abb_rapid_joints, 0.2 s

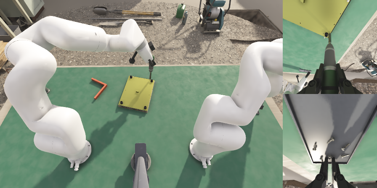R joints -14 29 -39 125 71 31 84, 391 -733 32, 36 -8 -93, 22 98 0, 8. L joints 10 19 29 107 14 35 130, 533 -73 205, 11 -44 -89, 97 24 0, 29. Camera -90 -1 795, 55 -1 -84, -2 -100 0
T_ROB_R: MoveAbsJ [-14.0,29.1,-38.8,125.2,71.0,31.3,83.8], vmax, fine, tool0;
T_ROB_R: g_MoveTo 8.4;
T_ROB_L: MoveAbsJ [9.8,19.2,29.4,107.3,13.6,35.5,129.9], vmax, fine, tool0;
T_ROB_L: g_MoveTo 29.4;

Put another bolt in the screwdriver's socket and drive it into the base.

T_ROB_R: g_MoveTo 9.2;
T_ROB_L: MoveAbsJ [9.8,19.3,29.3,107.4,13.5,35.4,129.9], vmax, fine, tool0;
T_ROB_L: g_MoveTo 0.3;
